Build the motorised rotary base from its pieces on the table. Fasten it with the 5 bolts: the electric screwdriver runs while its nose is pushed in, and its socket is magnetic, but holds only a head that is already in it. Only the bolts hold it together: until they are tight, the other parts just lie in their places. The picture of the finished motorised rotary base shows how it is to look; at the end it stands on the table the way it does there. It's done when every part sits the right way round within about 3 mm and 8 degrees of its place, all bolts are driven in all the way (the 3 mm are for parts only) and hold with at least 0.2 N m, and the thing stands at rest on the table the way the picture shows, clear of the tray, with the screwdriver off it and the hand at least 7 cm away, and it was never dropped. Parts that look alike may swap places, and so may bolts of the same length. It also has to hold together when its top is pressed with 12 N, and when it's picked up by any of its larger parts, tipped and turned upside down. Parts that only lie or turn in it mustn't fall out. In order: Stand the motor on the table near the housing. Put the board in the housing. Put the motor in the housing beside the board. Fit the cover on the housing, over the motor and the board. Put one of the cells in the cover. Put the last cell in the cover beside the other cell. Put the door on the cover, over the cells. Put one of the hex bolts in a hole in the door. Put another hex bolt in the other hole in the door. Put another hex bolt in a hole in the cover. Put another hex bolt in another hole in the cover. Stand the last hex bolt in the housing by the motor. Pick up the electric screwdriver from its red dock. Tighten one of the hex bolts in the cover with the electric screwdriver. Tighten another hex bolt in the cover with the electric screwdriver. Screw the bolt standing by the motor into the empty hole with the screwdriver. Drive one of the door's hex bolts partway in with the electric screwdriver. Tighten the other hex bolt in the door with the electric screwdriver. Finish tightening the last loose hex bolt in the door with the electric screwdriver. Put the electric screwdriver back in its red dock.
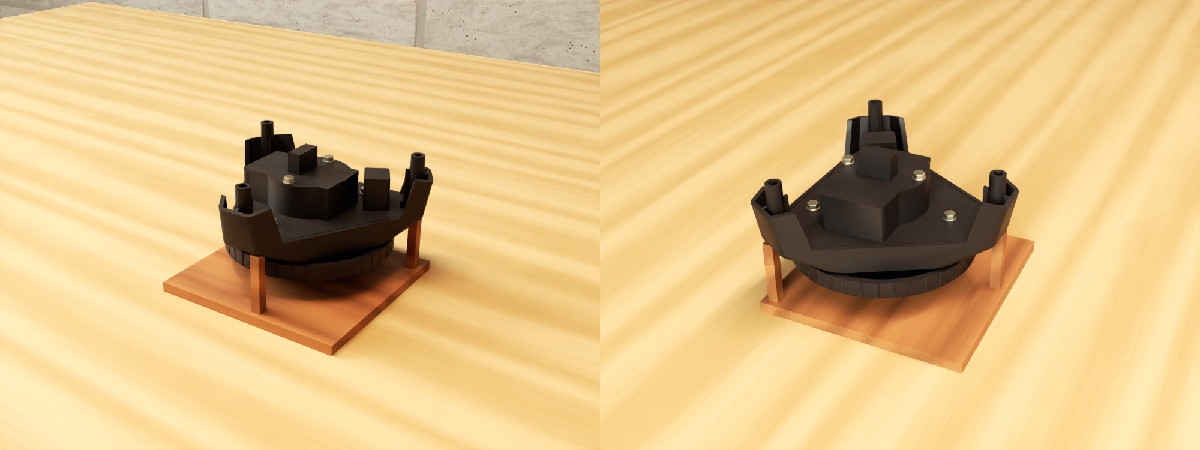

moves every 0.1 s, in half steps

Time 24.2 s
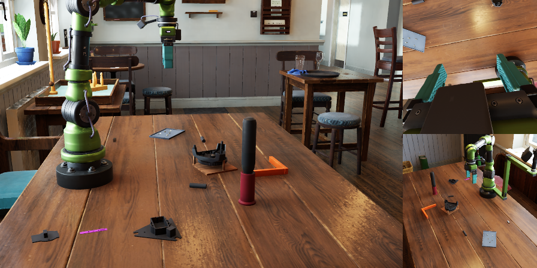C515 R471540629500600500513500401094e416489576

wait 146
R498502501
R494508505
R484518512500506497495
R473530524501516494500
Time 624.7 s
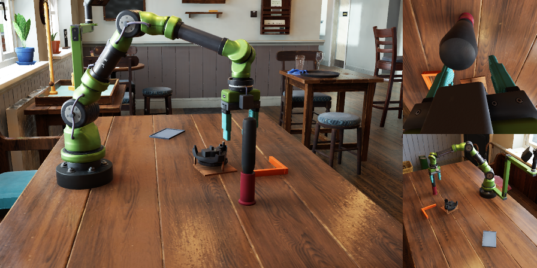C515 R527579540500600500406500465066e454503559

R517508457
R517508457
R514506462
R510504470
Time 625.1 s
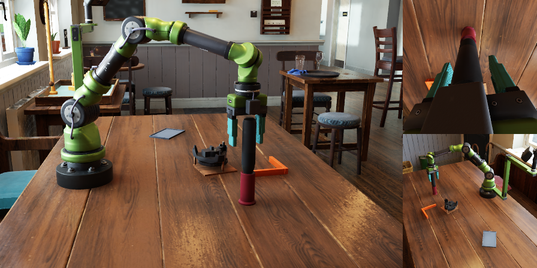C515 R531580531500600500406500465066e459507555

R508502481
R504502492
hold
R500500500
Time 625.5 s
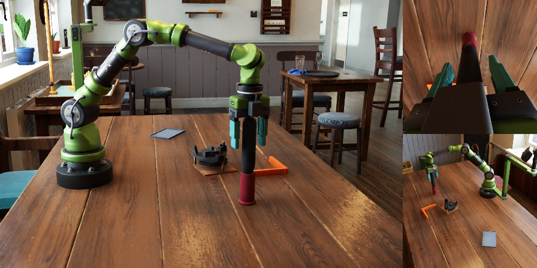C515 R532581528500600500406500465066e460508554

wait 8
R500500500500500500460
R500500500500500500460
R500500500500500500460
hold
hold
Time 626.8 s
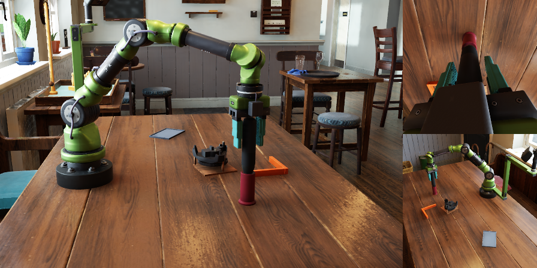C515 R532581528500600500406500465045e460508554

R500500500500500500460
R500500500500500500462
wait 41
R499498498
R499490498
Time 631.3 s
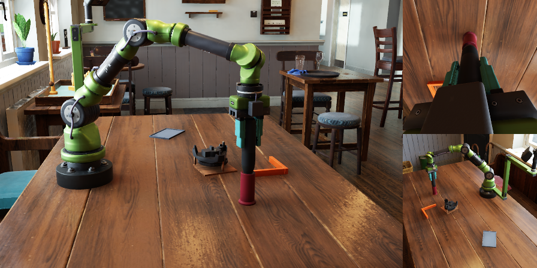C515 R532581528501600500406500465036e460508554

R500474500
R500454500
R501438502
R503426500
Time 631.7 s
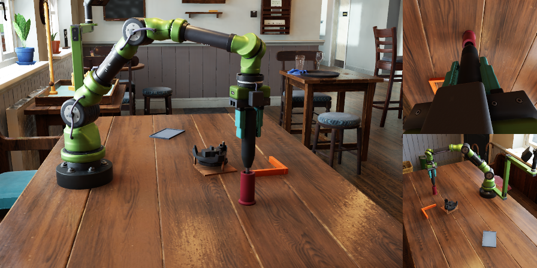C515 R532572528500600500406500465036e459508554

R501424502
R499432506
R495448516502498499500
R487474535500492500500
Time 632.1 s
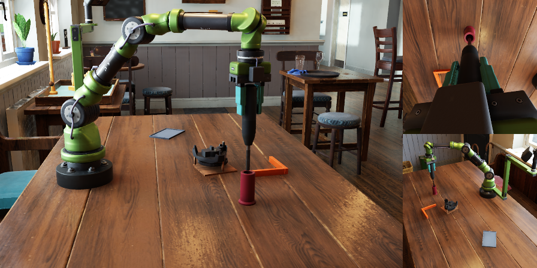C515 R531558530500600500406500465036e458507555

R480494556500484500500
R473500576500476500500
R468500590500470500500e452466527
R466500594500468500500
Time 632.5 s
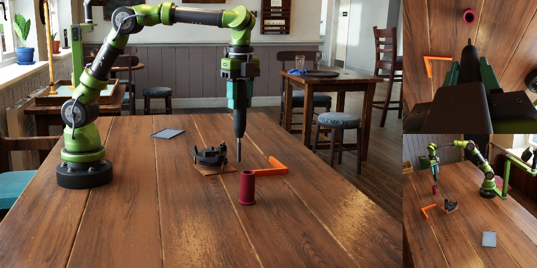C515 R526558546500600500414500449036e449500561

R465500592501468502500
R465500595503468500500
R465500595501468502500
R465500595500468500500
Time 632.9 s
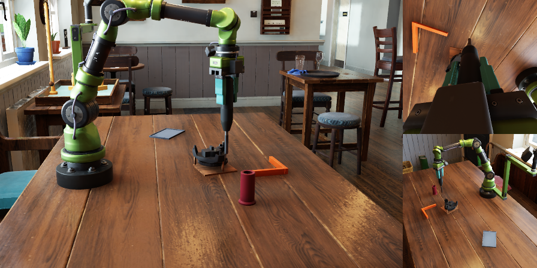C515 R518559566500600500429500429036e441495567

R466500594500468500500
R466500594501468502500
R467502596501468502500
R467502596500468500500
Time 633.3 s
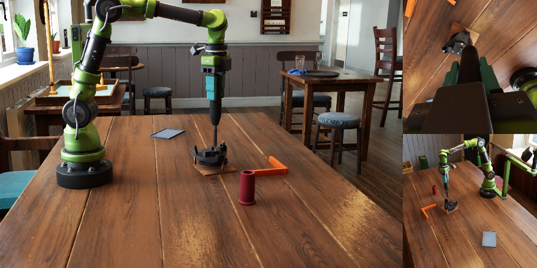C515 R510559587500600500449500414036e435493571

R469502587500470500500
R473500576503476500500
R478500560503482500500
R486498538
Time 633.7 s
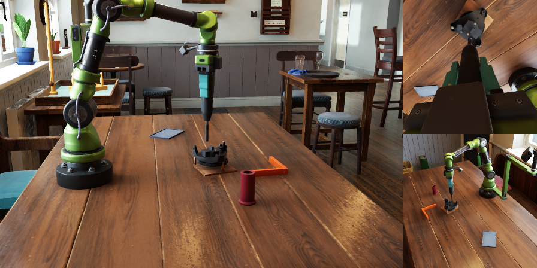C515 R504560604500600501466501406036e433492574

R495498519500498500500
R498498507
hold
R500496500
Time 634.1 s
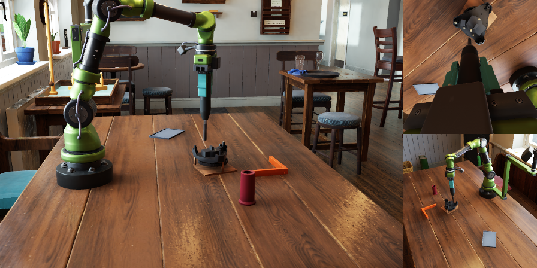C515 R503560607500600501467501406036e433492575

hold
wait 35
R499498498
R496504488
R494512479
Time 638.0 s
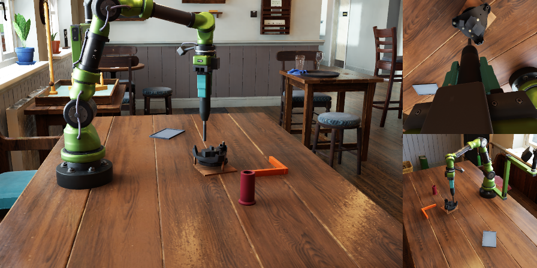C515 R503561605500600501467501406036e433492575

R494528482
R495538491
R498530497
R499516498
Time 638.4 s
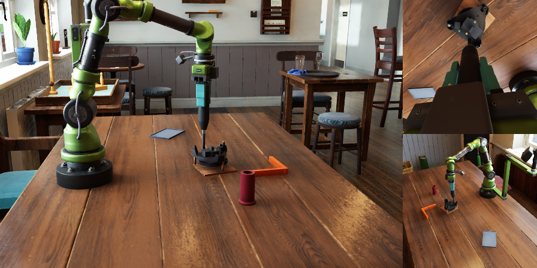C515 R502568603500600501467501406036e433492574

R502508499
R503504500
R503502500
R500502500
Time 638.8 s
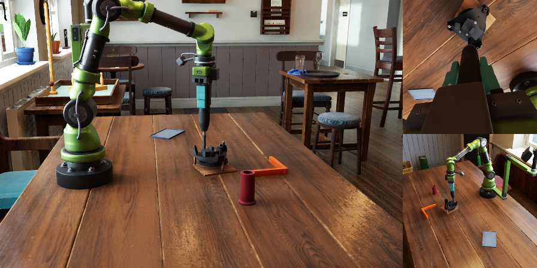C515 R503569603500600501467501406036e433492574

hold
hold
hold
hold
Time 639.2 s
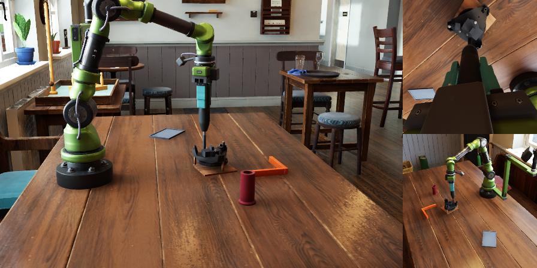C515 R503569603500600501467501406036e433492574

R500502500
R500504500
R500506500
R499508498
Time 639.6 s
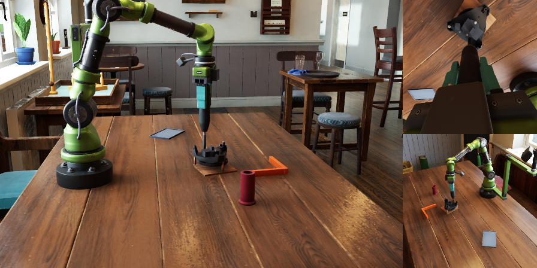C515 R503570603500600501467501406036e433492574

hold
R500506500
R500506500
R500506500
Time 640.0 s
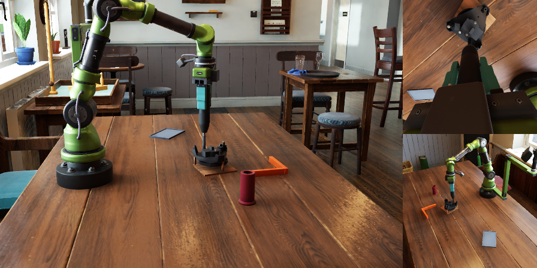C515 R503570603500600501467501406036e434492574

R500508500
hold
R500508500
hold
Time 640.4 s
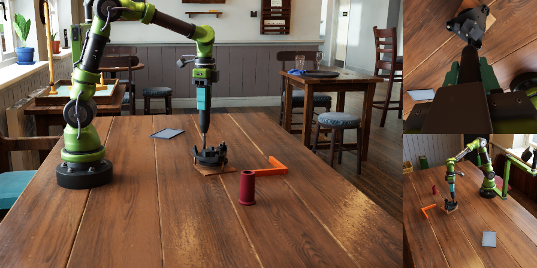C515 R503571603500600501467501406036e434492574

R500508500
hold
R500510500
hold
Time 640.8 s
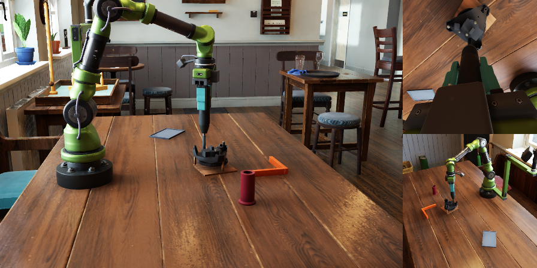C515 R503571603499600501467501406036e434492574

hold
hold
hold
hold
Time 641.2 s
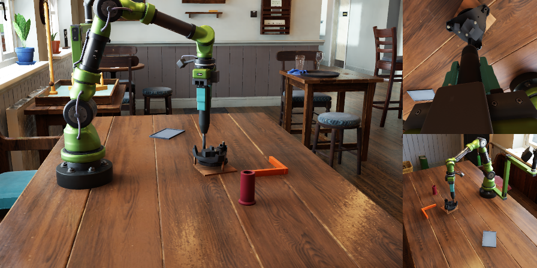C515 R503571603499600501467501406036e434492574

hold
hold
hold
R500510500
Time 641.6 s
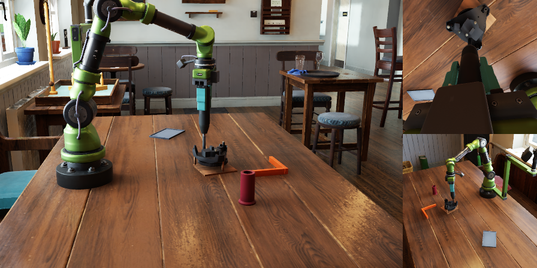C515 R503571603499600501467501406036e434492574

hold
hold
hold
hold
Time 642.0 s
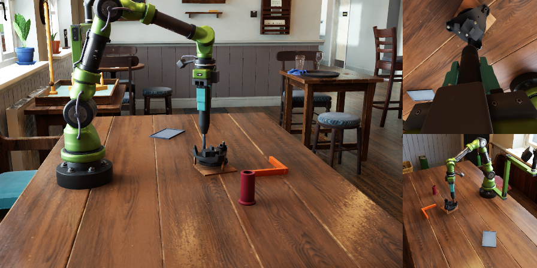C515 R503571603499600501467501406036e434492574

hold
hold
hold
hold
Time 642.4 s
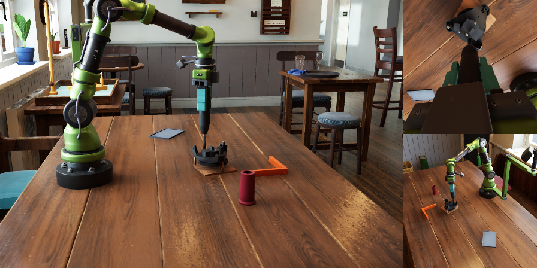C515 R503571603499600501467501406036e434492574

hold
hold
R499510498
hold
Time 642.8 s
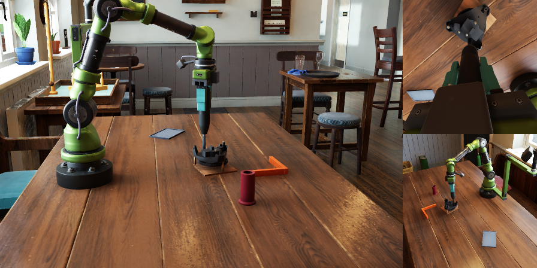C515 R503571603500600501467501406036e434492574

R500508500
R500508500
hold
hold
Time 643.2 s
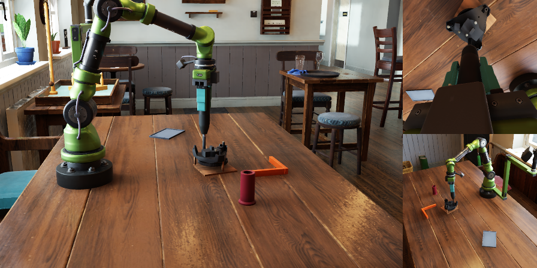C515 R503571603500600501467501406036e434492574

hold
hold
hold
hold
Re498500514
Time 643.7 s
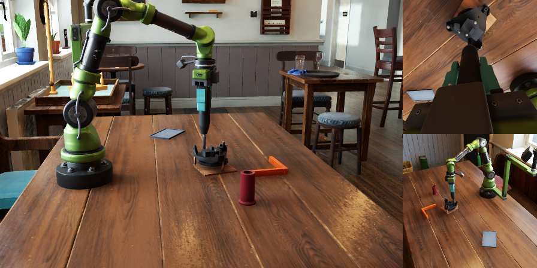C515 R503571603500600501467501406036e434492574

hold
hold
hold
hold
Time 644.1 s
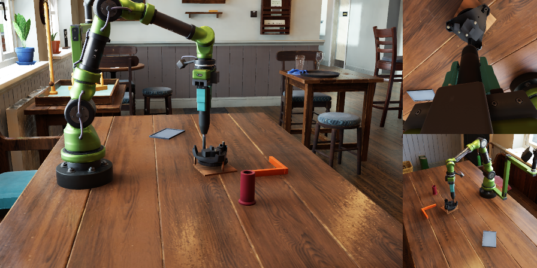C515 R503571603499600501467501406036e433492576

hold
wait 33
R497508500499500498500
R494506499499500496500
R490506497501500492500
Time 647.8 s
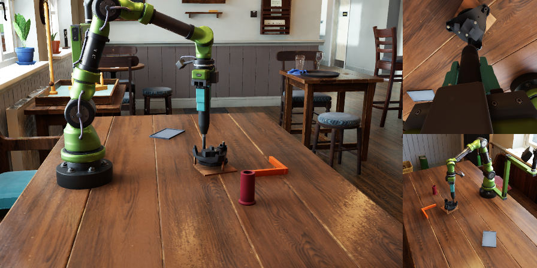C515 R502571603501600501466501406036e432492576

R488504497503500490500
R485504497503498490500
R485504497503498490500
R485506497503500490500
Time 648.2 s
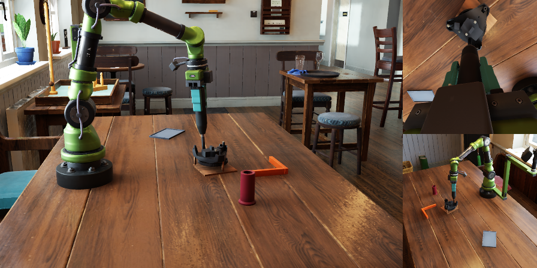C515 R499571602509600503468506406036e425490574

R486506495503500490500
R485506494504498489500
R485506494504500489500
R486506495503500490500
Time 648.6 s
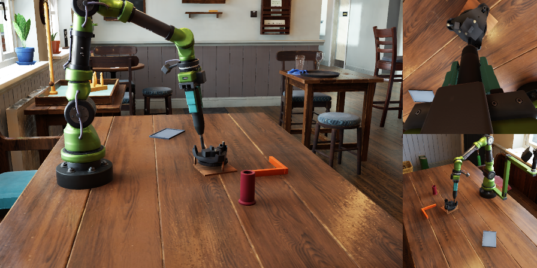C515 R496572601517598507468512406036e417489573

R486506495503500490500
R485508494505500491500
R485508494505500491500
R485508494503500490500
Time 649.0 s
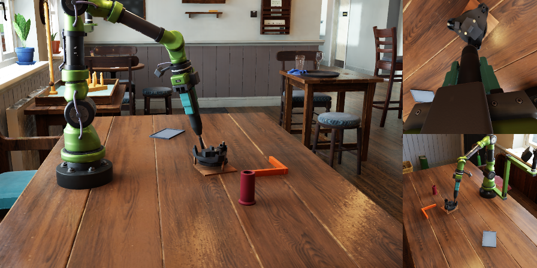C515 R493573600525596510470518406036e410489571

R486508495503500490500
R486508495504500492500
R486508495504500492500
R485508494504500492500
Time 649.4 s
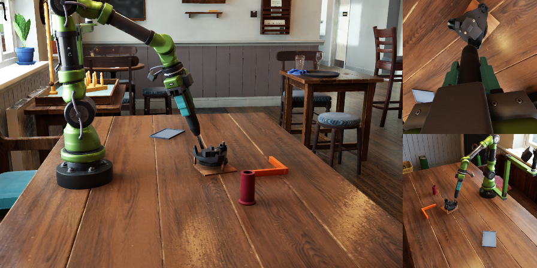C515 R490574599533593513471523407036e403489570

R486508495504500492500
R489506496502500493500
R493496498502500496500
R498484501500500500500
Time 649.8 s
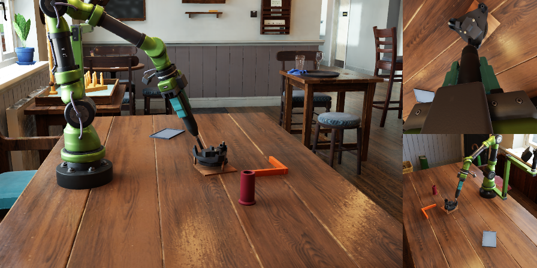C515 R488574598539591515472527408036e397490569

R506472505499500506500
R511460504498500507500
R512456503498500504500
R523456510496500508500
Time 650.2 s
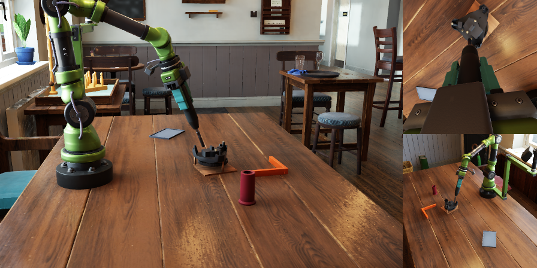C515 R489567598534593514471524407036e399490569

R539456518494500515500
R558468529490498523500
R574484537488498530500
R575496538487500533500
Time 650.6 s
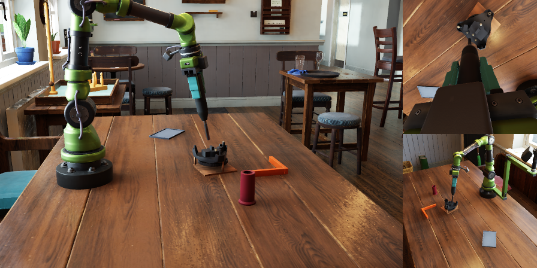C515 R501561604516598506469511406036e421489574

R568498533489502529500
R551496527493502518500
R532496516497500510500
R516496508
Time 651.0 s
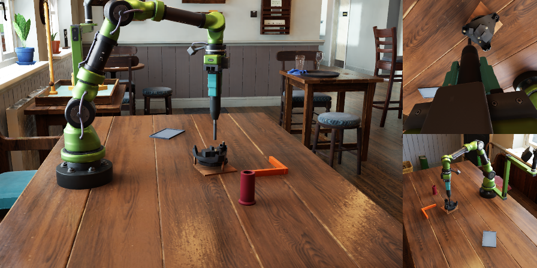C515 R512561610500600500467500406036e442496579

R505496504500500500500
hold
hold
hold
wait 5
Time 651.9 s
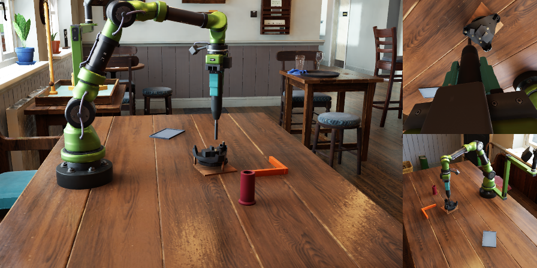C515 R513560610500600500467500406036e443496579

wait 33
R499498498
R497502492
R496508485
R496520485
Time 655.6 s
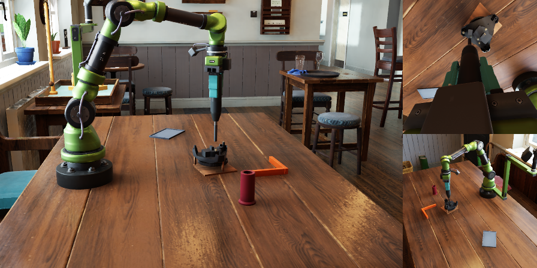C515 R512562608500600500467500406036e442496579

R497532492
R498532497
R499520498
R500510497
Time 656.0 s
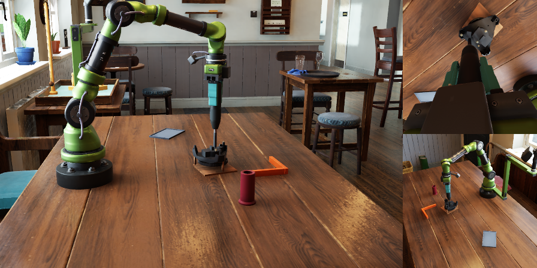C515 R512568607500600500467500406036e442496578

R499506498
R500502500
R500502500
hold
